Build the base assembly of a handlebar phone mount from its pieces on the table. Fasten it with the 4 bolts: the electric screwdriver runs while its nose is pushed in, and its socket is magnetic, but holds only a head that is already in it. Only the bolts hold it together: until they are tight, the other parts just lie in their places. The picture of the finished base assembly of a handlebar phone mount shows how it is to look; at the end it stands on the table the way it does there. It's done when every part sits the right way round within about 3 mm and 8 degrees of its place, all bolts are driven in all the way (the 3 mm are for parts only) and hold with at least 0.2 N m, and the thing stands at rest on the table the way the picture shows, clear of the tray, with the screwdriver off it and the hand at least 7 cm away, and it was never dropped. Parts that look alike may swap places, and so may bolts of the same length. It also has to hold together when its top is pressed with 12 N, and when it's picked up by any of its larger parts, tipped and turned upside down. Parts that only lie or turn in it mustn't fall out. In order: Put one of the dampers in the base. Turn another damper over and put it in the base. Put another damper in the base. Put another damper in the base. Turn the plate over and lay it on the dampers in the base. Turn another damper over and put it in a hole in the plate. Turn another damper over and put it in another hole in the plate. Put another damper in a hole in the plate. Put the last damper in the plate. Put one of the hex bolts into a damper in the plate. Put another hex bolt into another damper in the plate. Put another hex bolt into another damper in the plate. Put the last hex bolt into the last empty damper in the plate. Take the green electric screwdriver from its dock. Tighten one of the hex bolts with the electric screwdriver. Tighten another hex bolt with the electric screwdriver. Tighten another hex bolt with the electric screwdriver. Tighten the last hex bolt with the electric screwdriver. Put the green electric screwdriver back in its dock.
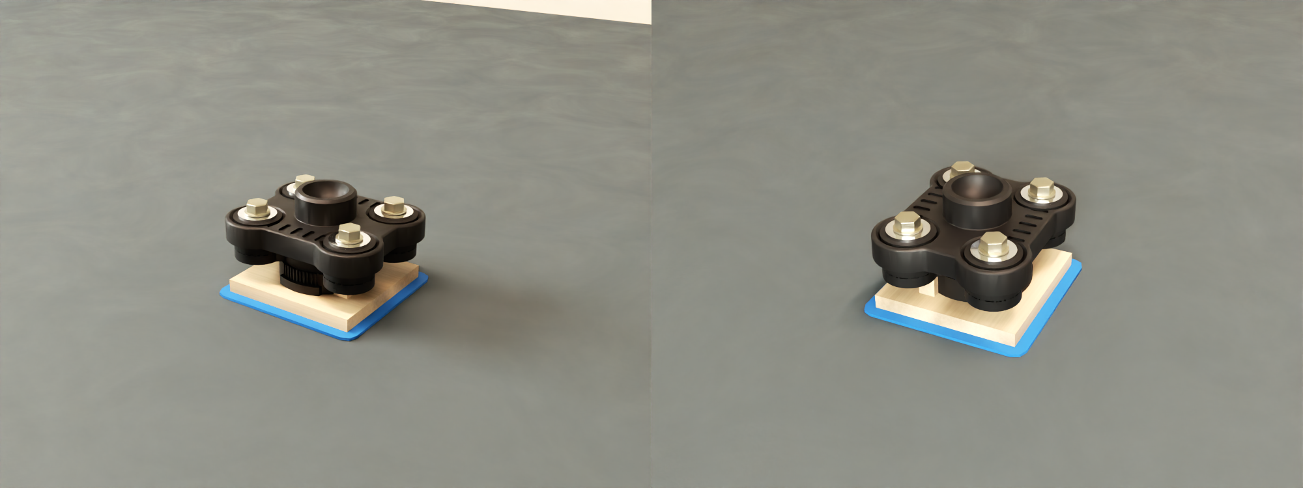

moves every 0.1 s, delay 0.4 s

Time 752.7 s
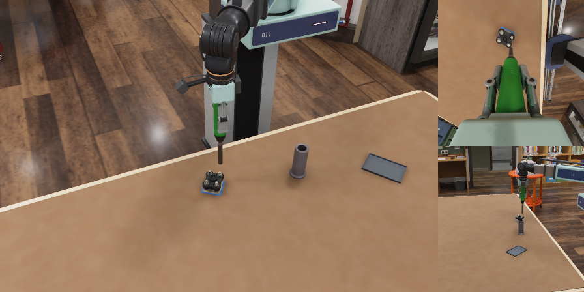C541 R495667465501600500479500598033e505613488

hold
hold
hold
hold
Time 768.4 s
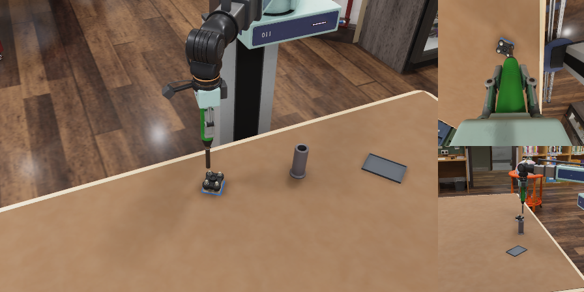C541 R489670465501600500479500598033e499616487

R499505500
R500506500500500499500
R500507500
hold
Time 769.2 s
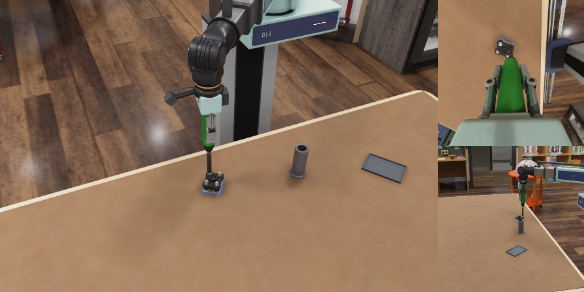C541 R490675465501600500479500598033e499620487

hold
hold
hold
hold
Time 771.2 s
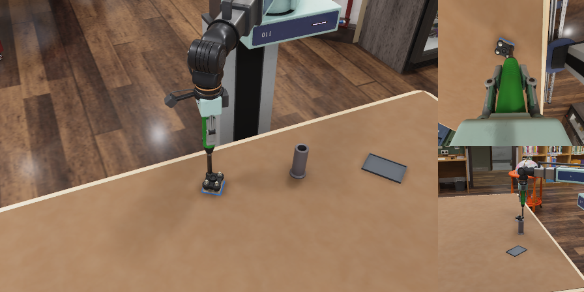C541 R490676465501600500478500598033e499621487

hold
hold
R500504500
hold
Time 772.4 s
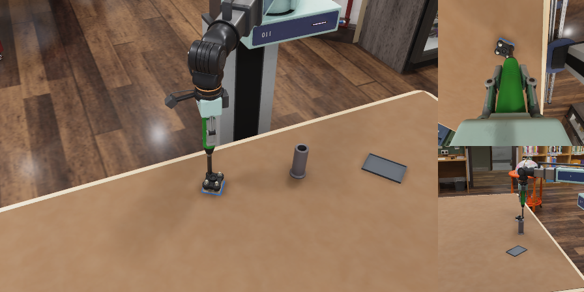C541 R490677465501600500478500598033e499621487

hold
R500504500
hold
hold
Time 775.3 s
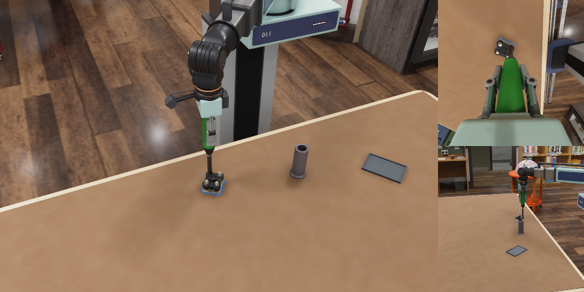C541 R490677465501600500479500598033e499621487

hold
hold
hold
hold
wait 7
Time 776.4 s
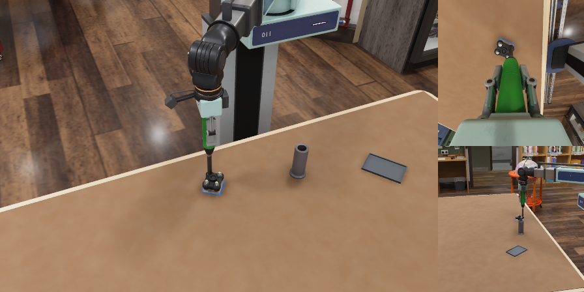C541 R490677465501600500479500598033e499621487

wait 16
R500503500501499500500
R500501500501497500500
R500499500
R500499500500496500500
hold
hold
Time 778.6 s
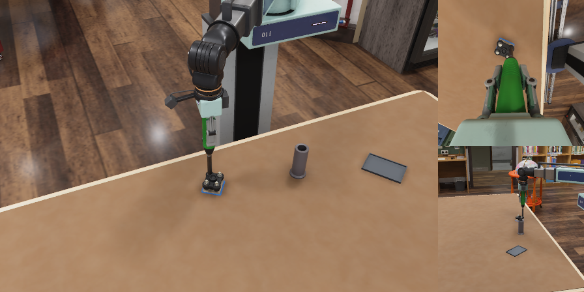C541 R490677465501600500478500598033e499621487

R500501500
hold
hold
hold
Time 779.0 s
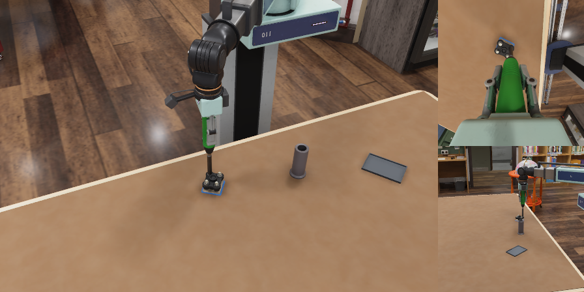C541 R490676465501600500474500597033e499621487

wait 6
R500501500
R500499500
R500497500
R500494500
R500493500
hold
hold
hold
hold
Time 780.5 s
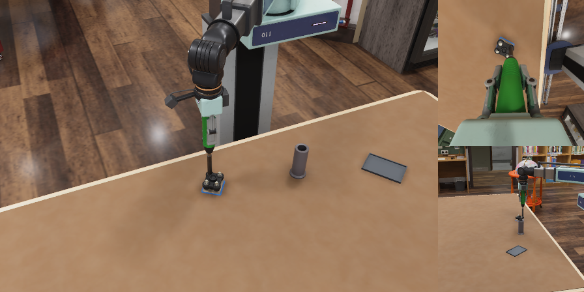C541 R490676465501600500474500597033e499620487

hold
hold
hold
hold
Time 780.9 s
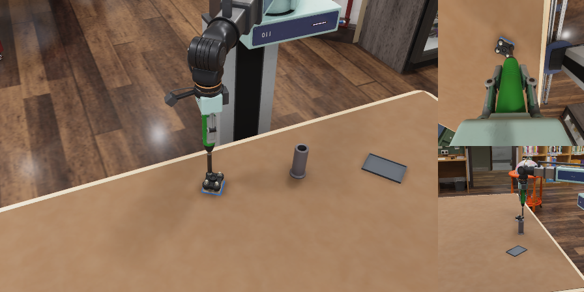C541 R490675465501600500474500597033e499619487

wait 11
R500497500
R501494499
R502491495
R505489487500502500500
R507489480
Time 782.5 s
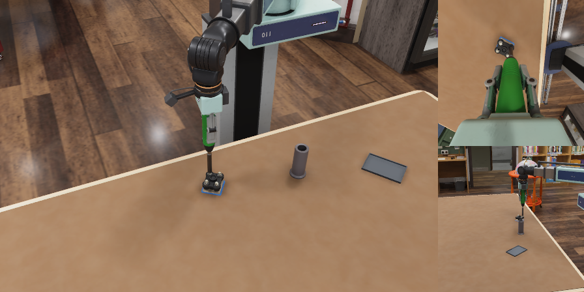C541 R490675465501600500474500597033e499619487

R509489475500503500500
R508491476500503500500
R506493481
R504495488
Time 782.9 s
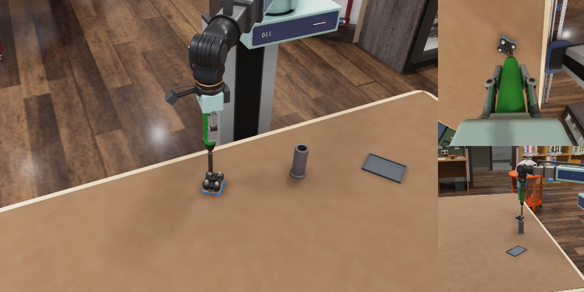C541 R491672462501600500475500597033e500617486

R502497494
hold
hold
hold
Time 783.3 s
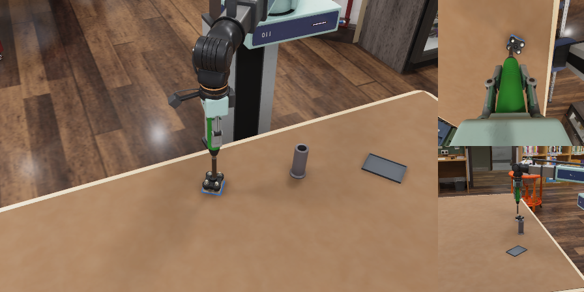C541 R494669455501600500478500598033e502615478

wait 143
R501503501
R503508501
R504511501
R503510501
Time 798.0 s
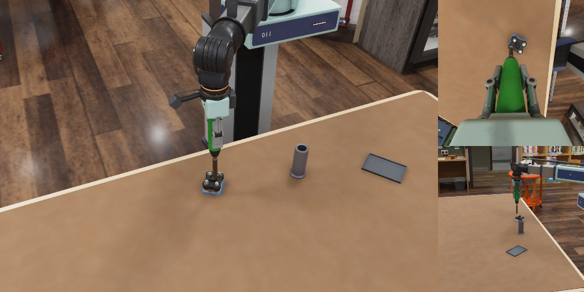C541 R494669454501600500478500598033e502614476

R501508501
R500507501
R500506500
R500505500
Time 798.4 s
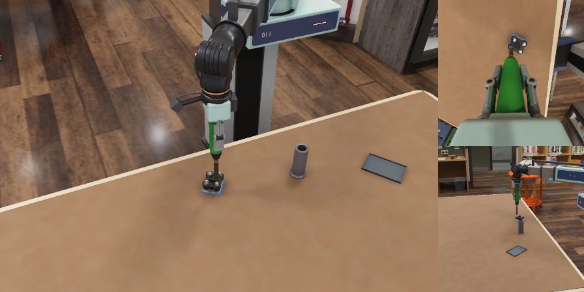C541 R495672454501600500478500598033e503616476

R500506500
R500507500
hold
hold
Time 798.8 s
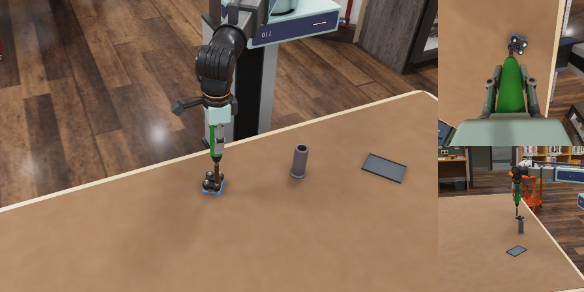C541 R495674454501600500478500598033e503619477

hold
hold
hold
hold
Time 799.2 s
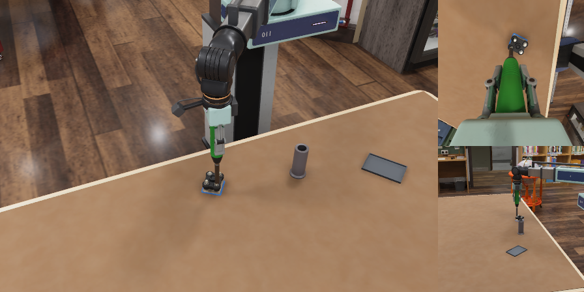C541 R495675454501600499478501598033e503619477

hold
hold
hold
hold
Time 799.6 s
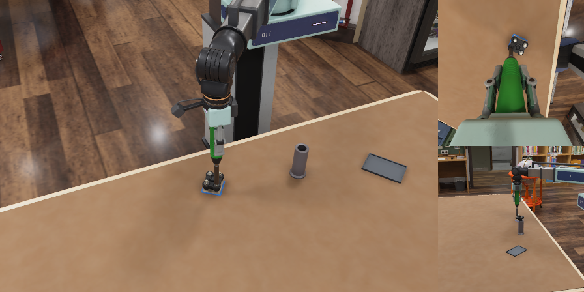C541 R495675454501600500478501598033e503620477

R499503500
R499504500
R500505500
R500505500
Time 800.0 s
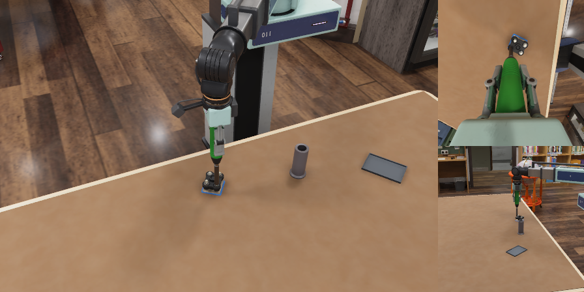C541 R495675454501600500478501598033e503620477

hold
hold
hold
hold
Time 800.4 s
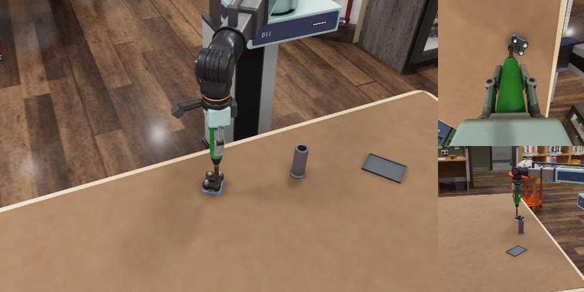C541 R495676454501600500478501598033e503620477

hold
hold
hold
hold
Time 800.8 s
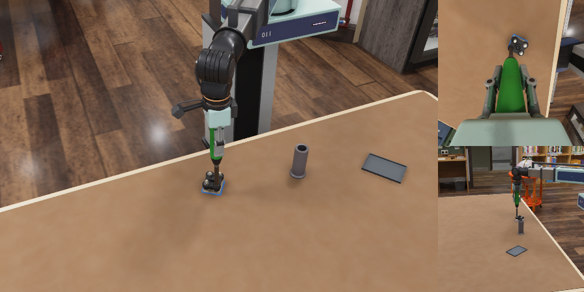C541 R495676454501600500478501598033e503621477

R500504500
hold
hold
hold
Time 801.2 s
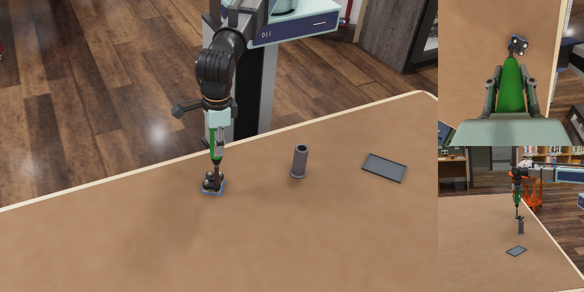C541 R495676454501600500478501598033e503621477

hold
hold
hold
R500504500
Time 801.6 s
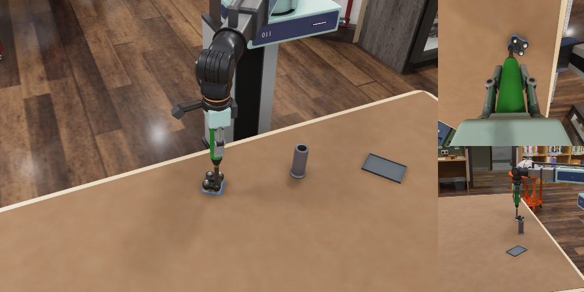C541 R495676454501600500478500598033e503621477

hold
hold
hold
R500504500
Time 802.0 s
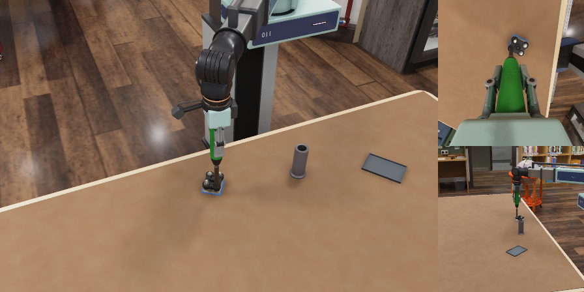C541 R495677454501600500478500598033e503621477

hold
hold
hold
hold
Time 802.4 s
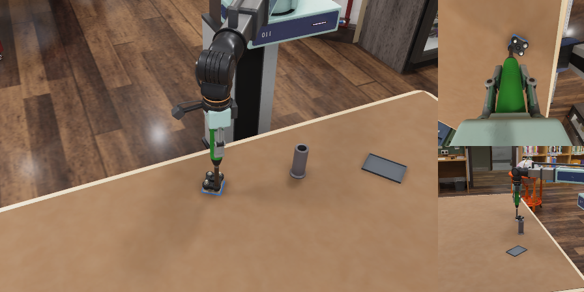C541 R495677454501600500478500598033e503621477

hold
hold
R502504501
hold
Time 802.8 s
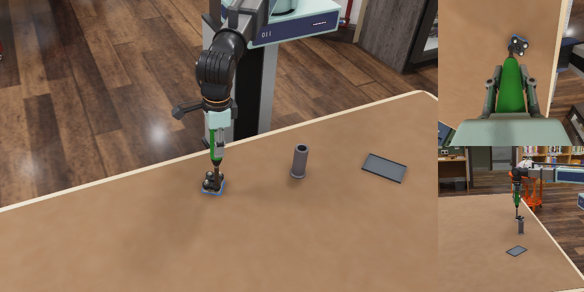C541 R495677454500600499477501597033e503621477

hold
hold
R502504501
hold
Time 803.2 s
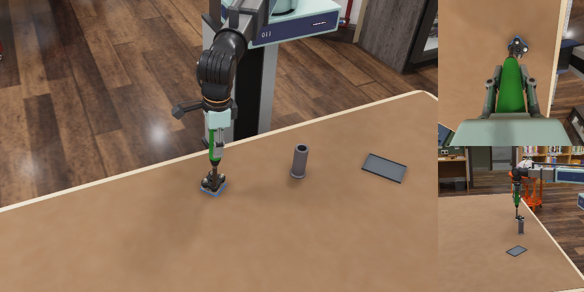C541 R495677454499600499478501598033e503621477

hold
R502504501
hold
hold
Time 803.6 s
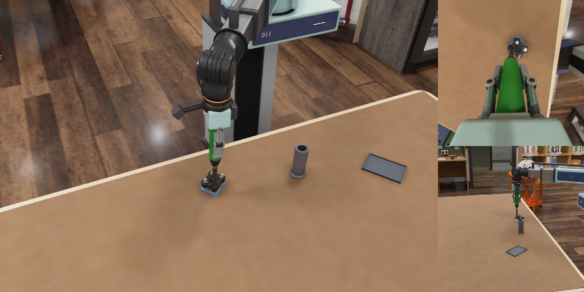C541 R495677454499600499478501598033e503621477

hold
hold
hold
hold
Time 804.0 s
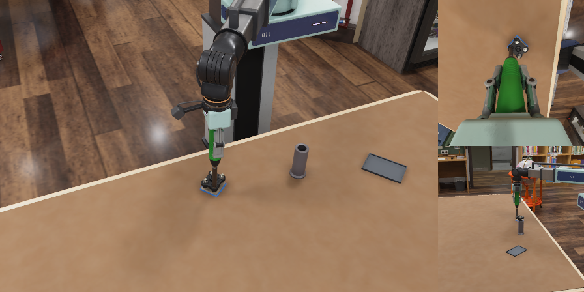C541 R495677454499600499478501598033e503621477

hold
hold
hold
hold
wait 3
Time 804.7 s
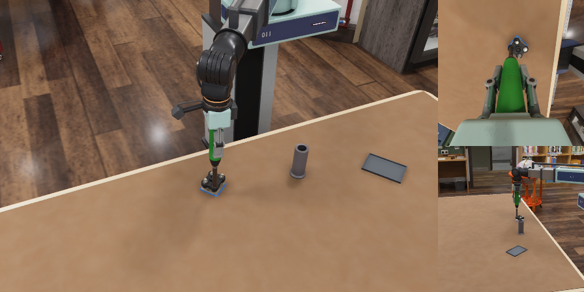C541 R495677454499600499478501598033e503621477

hold
hold
hold
hold
hold
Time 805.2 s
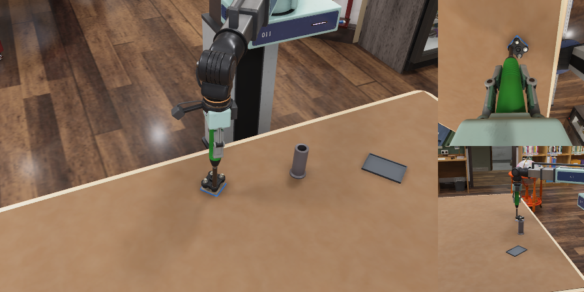C541 R495677454499600499478501598033e503621477

hold
hold
hold
hold
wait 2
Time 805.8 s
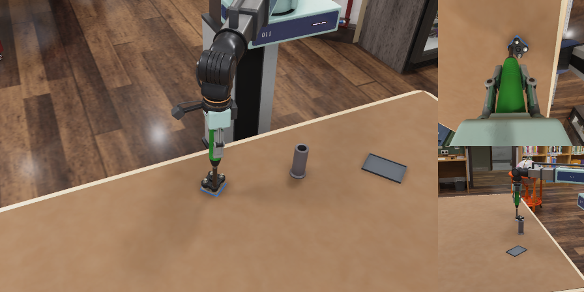C541 R495677454499600499478501598033e503621477

hold
hold
hold
hold
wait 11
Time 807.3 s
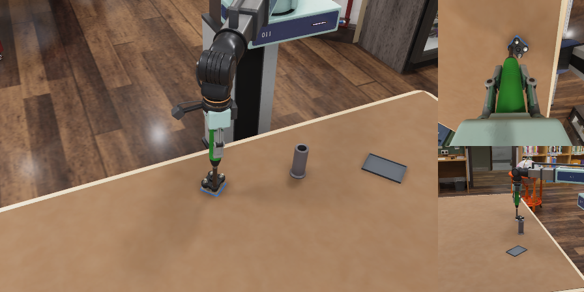C541 R495677454499600499478501598033e503621477

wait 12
R500503500
R499501499501498498500
R498500499501497498500
R498499499501496498500
R499500499
hold
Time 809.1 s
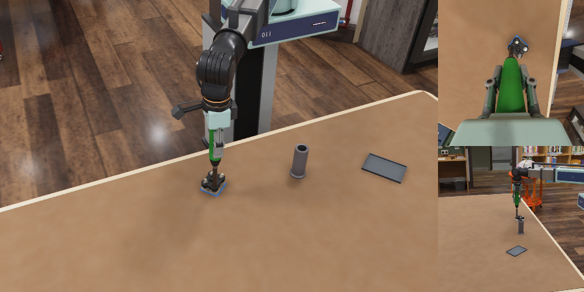C541 R494677454500600499478501598033e503621477

hold
hold
hold
hold
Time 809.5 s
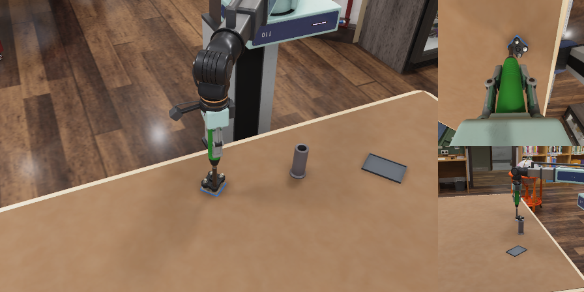C541 R494676453501600500474500597033e502621476

hold
hold
hold
hold
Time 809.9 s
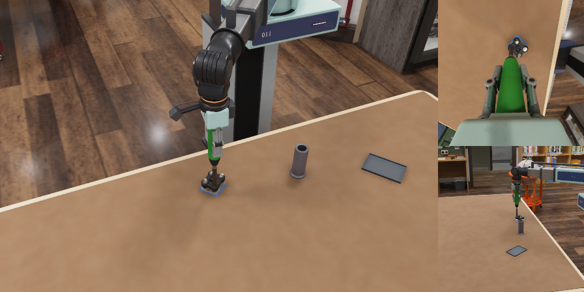C541 R494676453501600500474500597033e502621476

hold
hold
hold
R500501500
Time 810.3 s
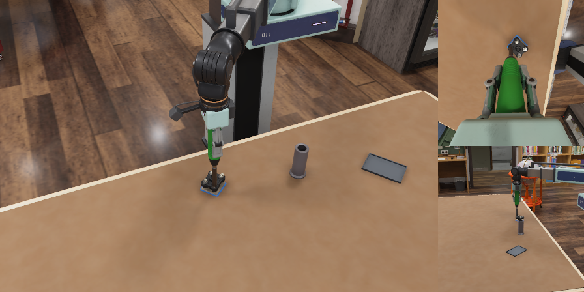C541 R494676453501600500474500597033e502621476

hold
hold
hold
hold
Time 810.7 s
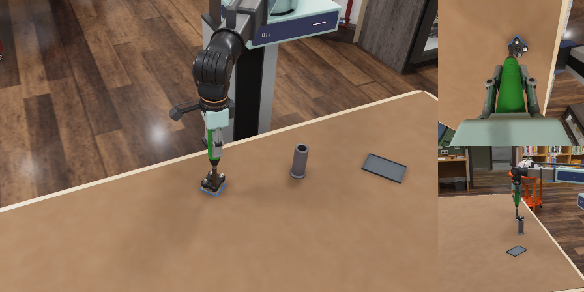C541 R494676453501600500474500597033e502621476

hold
hold
hold
hold
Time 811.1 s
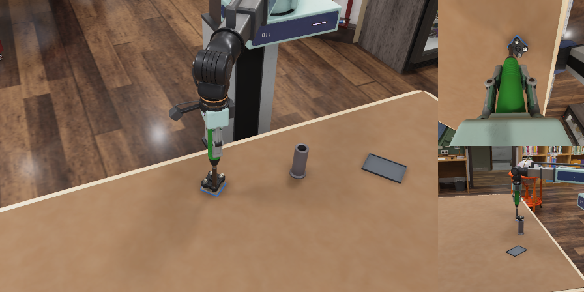C541 R494676453502600500474500597033e502621476

hold
hold
hold
R499501500
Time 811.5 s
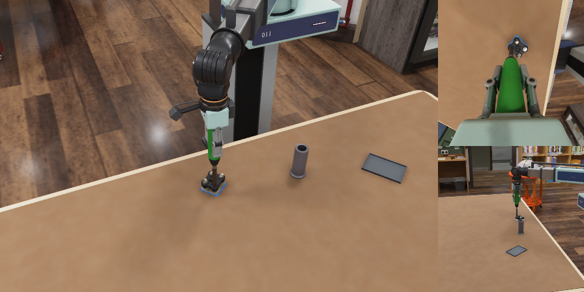C541 R494676453502600500474500597033e502621476

R499499500
R499497500
R499495500
R499494500
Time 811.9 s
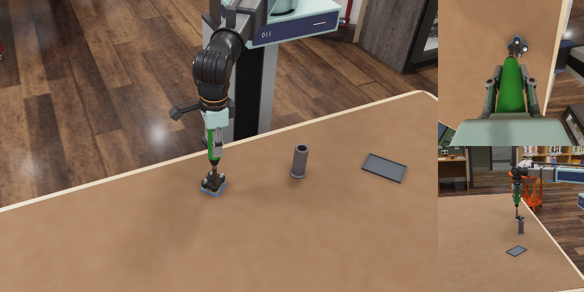C541 R494676453502600500474500597033e502621476

hold
R500496500
hold
hold
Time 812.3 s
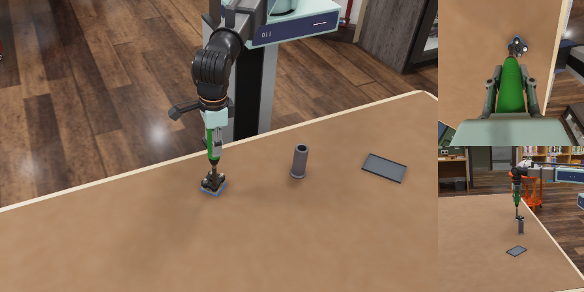C541 R493676453502600500474500597033e501620476

hold
hold
hold
hold
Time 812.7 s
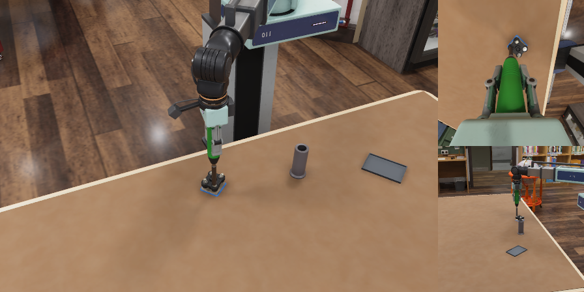C541 R493675453502600500474500597033e501619476

hold
hold
hold
hold
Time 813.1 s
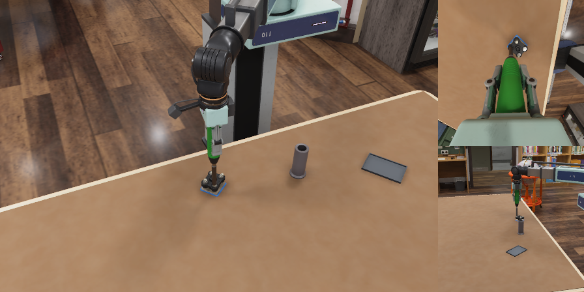C541 R493675453502600500474500597033e501619476

hold
hold
hold
hold
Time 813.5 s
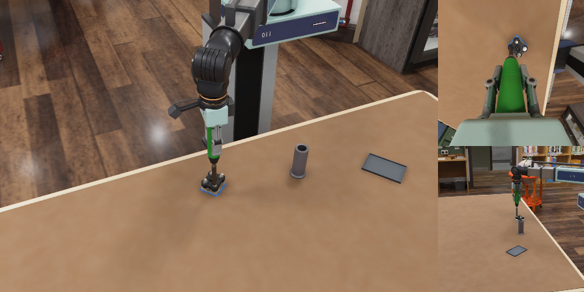C541 R493675453502600500474500597033e501619476

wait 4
R500496501
R501492502
R504488507500501500500
R508485516500503500500
R509486521500504500500
R508489521
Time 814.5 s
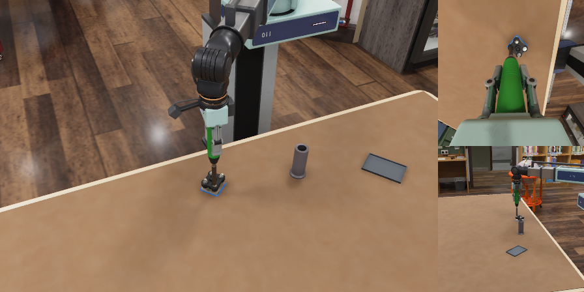C541 R493675453502600500474500597033e501619476

R505493515500502500500
R503496508
hold
hold
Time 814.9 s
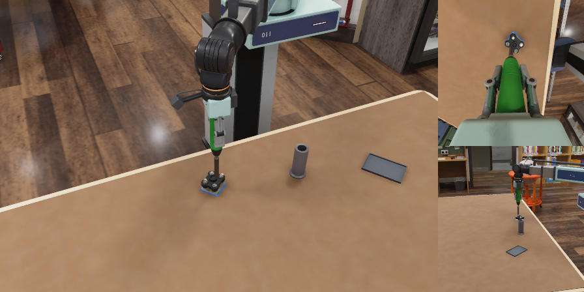C541 R496670458502600500477500597033e503615480

hold
hold
hold
hold
